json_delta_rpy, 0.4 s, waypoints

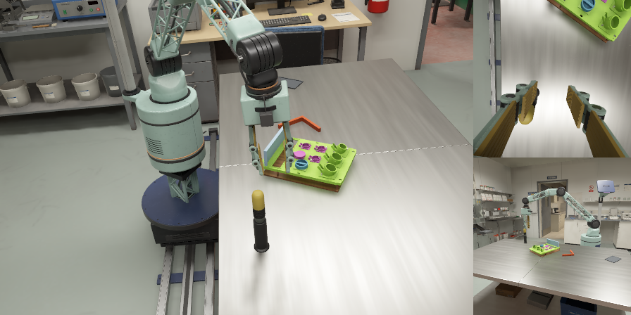R -433 -825 1013, 8 -3 -100, 51 -86 7, 62. Base. Camera -1257 -1310 1708, 66 49 -57, 55 -83 -9

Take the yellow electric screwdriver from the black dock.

{"arm": {"position": {"x": -53.3, "y": 0.2, "z": 27.3}, "rotation": {"roll": 1.1, "pitch": 2.6, "yaw": -24.6}}, "base": {"forward": -0.2, "left": -0.1, "turn_left": 0.0}}
